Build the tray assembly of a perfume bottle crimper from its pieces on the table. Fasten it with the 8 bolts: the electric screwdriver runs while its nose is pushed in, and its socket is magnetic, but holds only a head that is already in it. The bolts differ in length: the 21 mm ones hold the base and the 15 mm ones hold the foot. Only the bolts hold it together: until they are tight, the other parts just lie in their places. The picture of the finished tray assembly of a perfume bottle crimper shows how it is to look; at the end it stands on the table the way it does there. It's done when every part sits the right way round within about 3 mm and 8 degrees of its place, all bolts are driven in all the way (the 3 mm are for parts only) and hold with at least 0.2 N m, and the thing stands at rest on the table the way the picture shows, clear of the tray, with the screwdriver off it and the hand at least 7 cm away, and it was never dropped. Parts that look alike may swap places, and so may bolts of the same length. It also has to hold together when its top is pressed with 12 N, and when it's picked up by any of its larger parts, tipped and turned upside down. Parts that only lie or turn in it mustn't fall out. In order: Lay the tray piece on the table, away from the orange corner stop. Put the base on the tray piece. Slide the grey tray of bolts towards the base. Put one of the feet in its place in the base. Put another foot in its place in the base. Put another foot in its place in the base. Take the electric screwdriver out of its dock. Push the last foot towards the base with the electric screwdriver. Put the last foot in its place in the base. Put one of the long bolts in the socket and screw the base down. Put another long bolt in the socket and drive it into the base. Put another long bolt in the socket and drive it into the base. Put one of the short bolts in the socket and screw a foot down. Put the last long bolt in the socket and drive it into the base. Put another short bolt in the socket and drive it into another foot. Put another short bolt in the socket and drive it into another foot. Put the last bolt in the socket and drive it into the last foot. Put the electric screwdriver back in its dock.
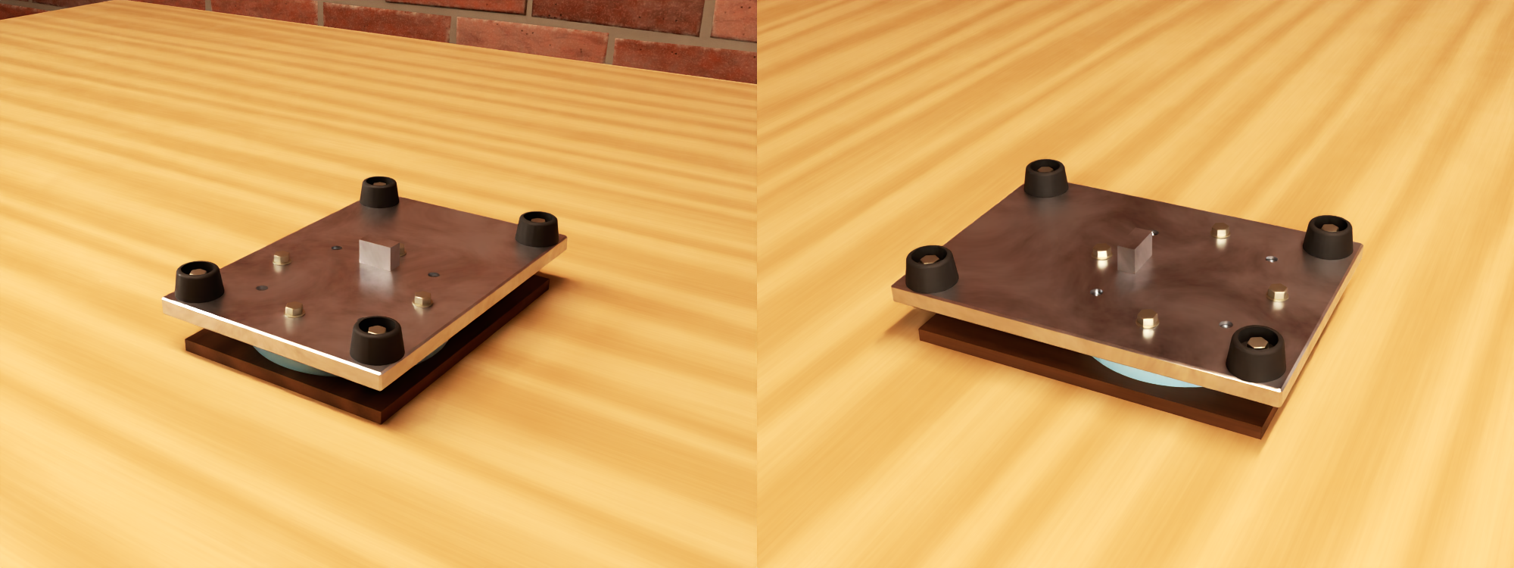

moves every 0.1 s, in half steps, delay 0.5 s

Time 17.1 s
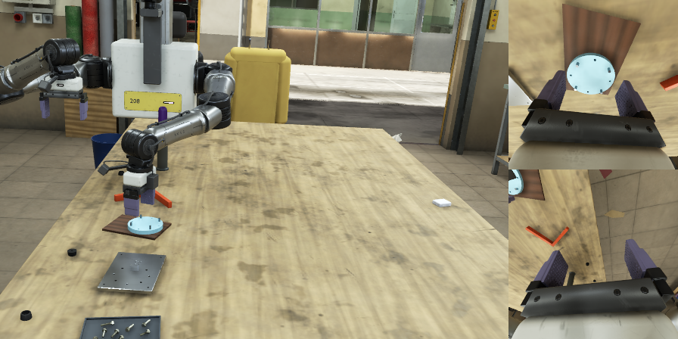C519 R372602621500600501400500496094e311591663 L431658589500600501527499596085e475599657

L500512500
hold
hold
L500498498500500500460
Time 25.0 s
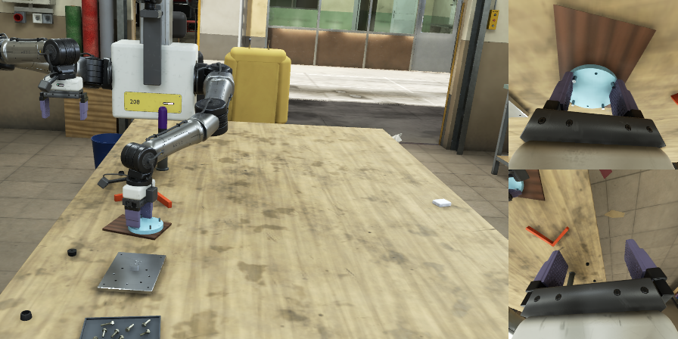C519 R372602621500600501400500496094e307563669 L431666589500600500527500596061e473604657

hold
hold
hold
hold
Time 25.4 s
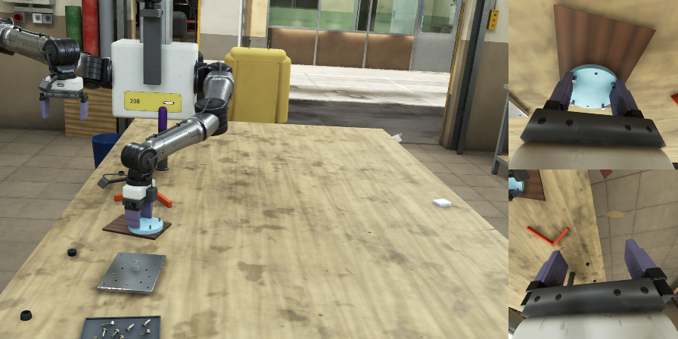C519 R372602621501600500400501496094e309551673 L431666589500600500527500596061e473604657

hold
R500502498500500500489 L500498500
R501508496497502495500 L500488500
R502516492494506490474 L500472500
R500524490493508486500 L500448500e512466495
R501526486493508486466 L498426501
R501526486492508484500 L493410511500494500500
R501526486492508484470 L485412529502488500500
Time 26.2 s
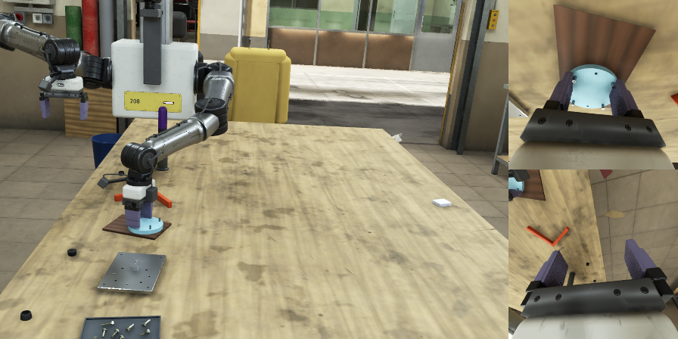C519 R372602621501600500400501496094e309550673 L431666589500600500527500596061e474603657

R502530484490508481500e478522507 L474426555500478500500e541454502
R503540480487512476481 L464444571500468500500
R501556471484516465500 L465458574500468500500
R501570463480518456500 L468466564500472500500
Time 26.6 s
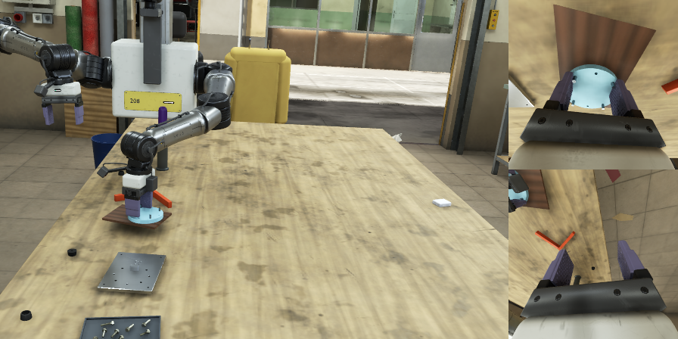C519 R372607618510599495401510502065e305555673 L430654589500600499526500596061e477595657

R502582457478520449500e456578512 L476476548502480500500
R505586454477520443500 L486486530502488500500
R504582458478518441500 L495494513500494500500
R505570472479514443500
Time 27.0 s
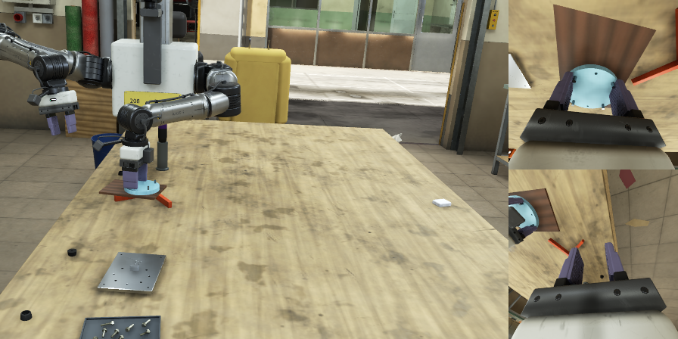C519 R372615614525596485404527508032e299562675 L425639601500600499509501600061e486587657

R516542512481512444500
R525516549484510447500
R526500560487506453500
R525496556491504461500
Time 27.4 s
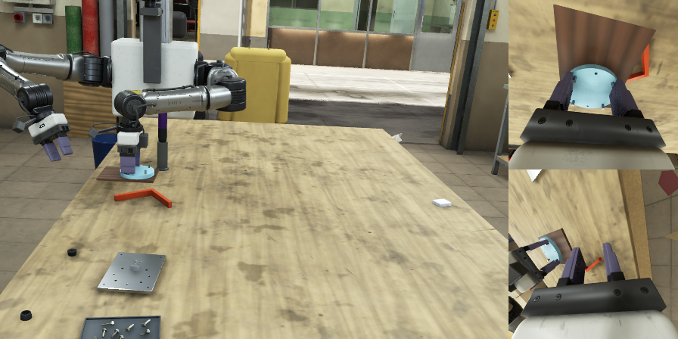C519 R373632606555576466422562513032e291580677 L421635610500600500496500600061e488585657

R525496549492502465500e480568538 L500498498
R523496547492500467500
R519498546493500469500
R516496543497500472500
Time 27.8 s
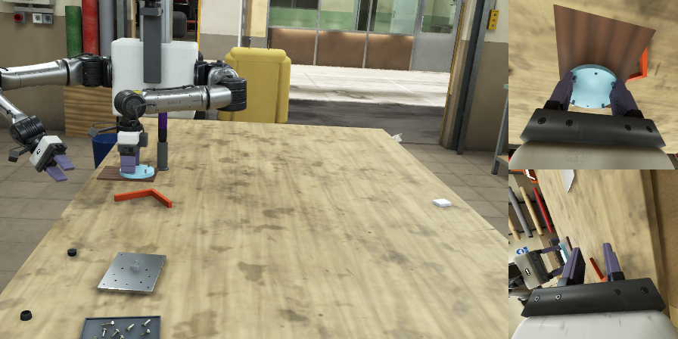C519 R376640610576546453453588509032e284596685 L420635610500600500496500600061e487585657

R517494539496500474500e506598551
R516496537494500476500 Le500494500
R513496532495498478500e520592552
R511496523496498483500
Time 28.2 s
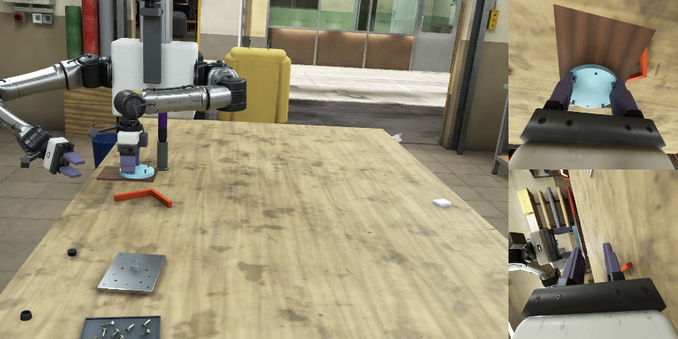C519 R381640620584523450476597504032e281614694 L420635610500600499496501600061e487585657

R515500506499500489500
R523500491
R534498478
R541498475
